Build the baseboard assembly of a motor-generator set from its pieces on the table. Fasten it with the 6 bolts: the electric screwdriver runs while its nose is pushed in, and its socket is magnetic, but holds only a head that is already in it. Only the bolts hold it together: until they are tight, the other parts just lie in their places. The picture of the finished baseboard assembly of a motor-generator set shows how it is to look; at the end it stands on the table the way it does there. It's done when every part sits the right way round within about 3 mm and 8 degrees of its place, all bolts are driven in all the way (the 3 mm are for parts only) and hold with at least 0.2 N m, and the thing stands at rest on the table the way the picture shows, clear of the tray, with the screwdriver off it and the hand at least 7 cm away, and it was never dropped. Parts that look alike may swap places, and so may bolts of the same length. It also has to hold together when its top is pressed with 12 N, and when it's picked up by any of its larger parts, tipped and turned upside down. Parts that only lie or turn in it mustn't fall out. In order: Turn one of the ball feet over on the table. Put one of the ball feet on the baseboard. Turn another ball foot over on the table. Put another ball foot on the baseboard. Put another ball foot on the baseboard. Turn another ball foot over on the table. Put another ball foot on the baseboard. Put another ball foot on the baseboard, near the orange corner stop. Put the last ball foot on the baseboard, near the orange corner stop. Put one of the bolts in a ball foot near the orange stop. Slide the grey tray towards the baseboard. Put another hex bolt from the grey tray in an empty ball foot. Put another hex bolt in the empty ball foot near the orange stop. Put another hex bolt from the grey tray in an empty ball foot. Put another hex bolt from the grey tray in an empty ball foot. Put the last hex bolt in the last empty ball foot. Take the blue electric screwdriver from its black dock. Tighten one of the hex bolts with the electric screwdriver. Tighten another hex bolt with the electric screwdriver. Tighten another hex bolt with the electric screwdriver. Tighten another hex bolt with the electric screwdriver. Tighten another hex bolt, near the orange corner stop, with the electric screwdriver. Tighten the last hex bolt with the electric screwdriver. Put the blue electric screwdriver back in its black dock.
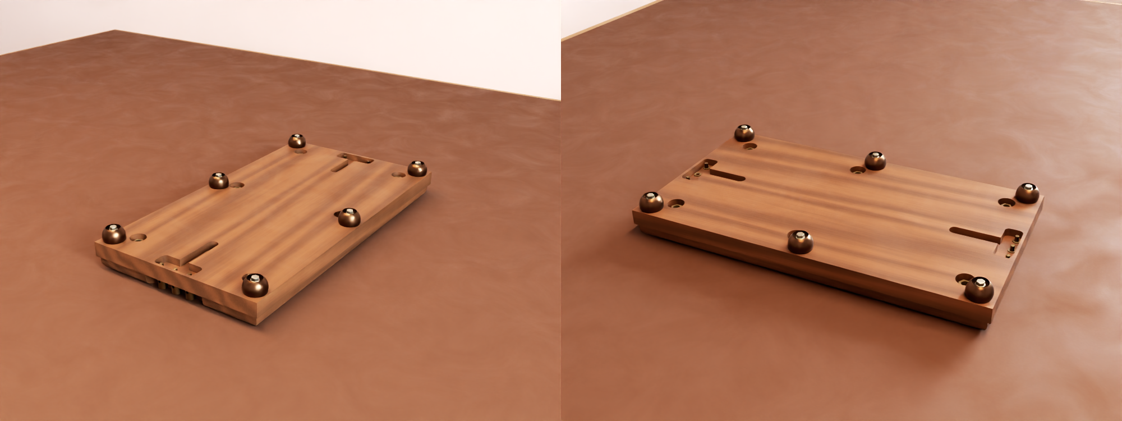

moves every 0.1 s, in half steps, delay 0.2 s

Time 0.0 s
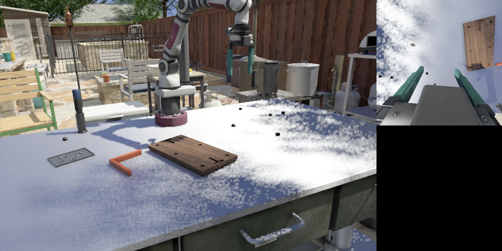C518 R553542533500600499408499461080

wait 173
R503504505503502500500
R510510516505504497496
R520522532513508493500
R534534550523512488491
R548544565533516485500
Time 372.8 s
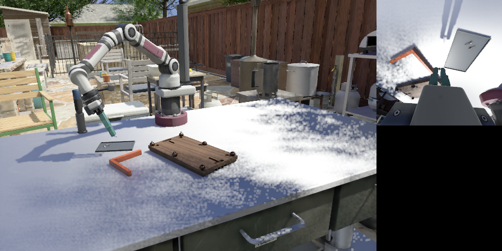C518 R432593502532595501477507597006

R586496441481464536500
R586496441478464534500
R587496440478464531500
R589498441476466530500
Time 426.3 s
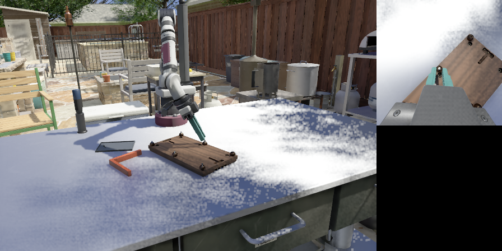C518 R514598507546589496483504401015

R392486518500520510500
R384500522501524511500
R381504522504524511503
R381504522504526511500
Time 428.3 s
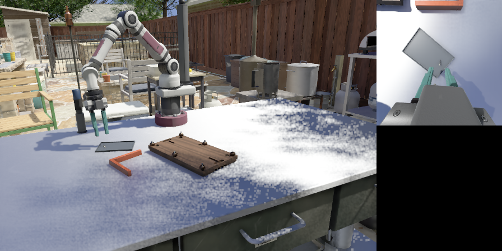C518 R410600525510599487420500440030

R500500500
hold
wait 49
R500504500500500500481
R501514498
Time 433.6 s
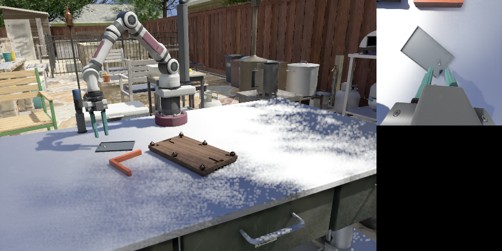C518 R410601525509599486420500440030

R503524497
R505536494
R503540493
R503532497
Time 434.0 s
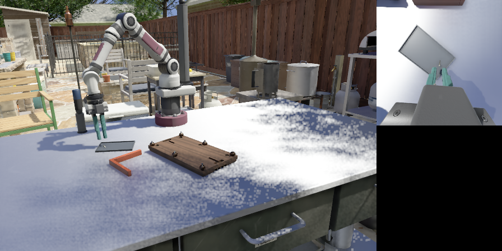C518 R410605525510599487420500440011

R501520498
R500510500
R500506500
R500506500
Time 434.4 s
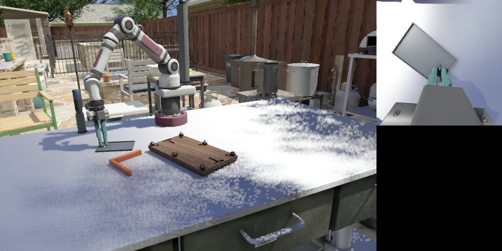C518 R411610524510599487420500440011

hold
R500504500
hold
R500502500
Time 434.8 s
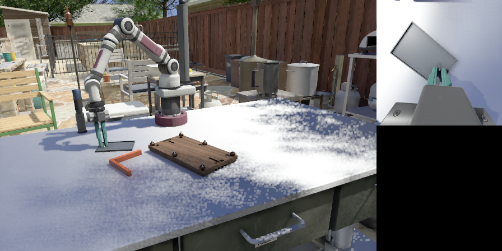C518 R411611524509599486420500440011

R500502500500500500489
hold
hold
hold
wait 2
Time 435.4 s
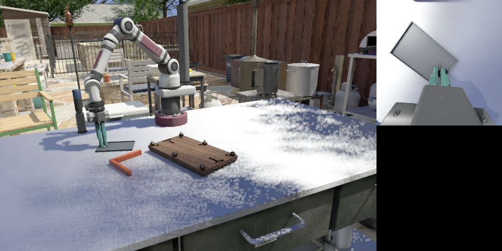C518 R411611524509599486420499440006

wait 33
R500494500
R503482500
R504456498
R507426498501504498500
R527424496503514490500
R557446490508530478500
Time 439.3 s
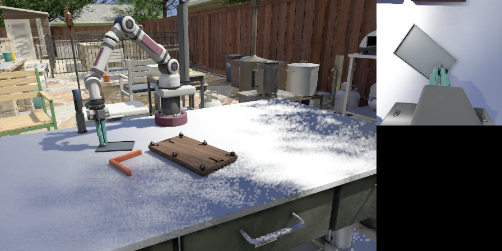C518 R411607524509599486420499440006

R581472483511544470500
R590490480512550466500
R593498480516550464500
R592498479519550464500
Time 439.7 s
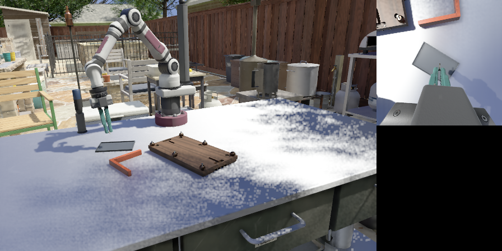C518 R423595521520597488409514461006

R591496476520550465500
R590496475522548466500
R588496474525548466500
R586494470528546466500
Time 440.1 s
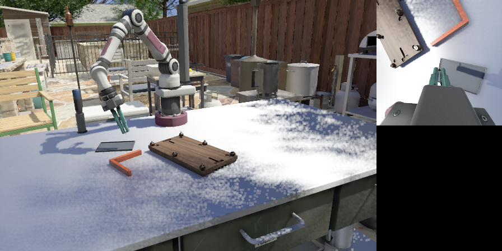C518 R442594516538592490408538497006

R588492468528546466500
R589494466530544465500
R590494465534542468500
R593494462536540468500
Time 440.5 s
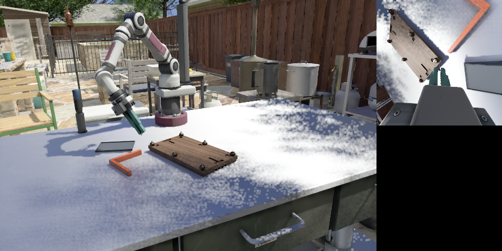C518 R459593510555583493423554535006

R595494459538540469500
R598494456539538467500
R599494454541534469500
R603492452542530467500
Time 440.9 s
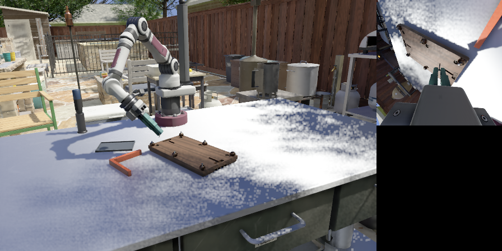C518 R476592503568573496445555564006

R605492453542528470500
R606494455541524471500
R605496456540520473500
R606498457539516475500
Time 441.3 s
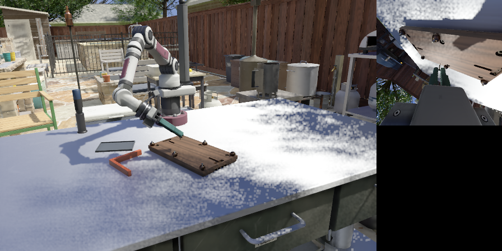C518 R499590493582557501474537589006

R607498460536512478500
R609498464533510478500
R603502468529508480500
R595510471525504482500
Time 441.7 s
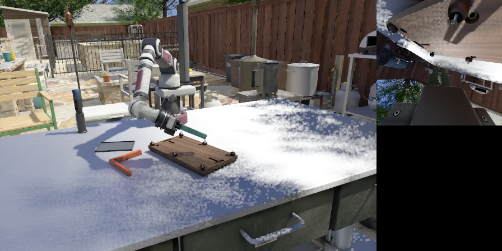C518 R520590484591542507486515598006

R572518481517502485500
R542526490509502492500
R517524495
R506514499501502498500
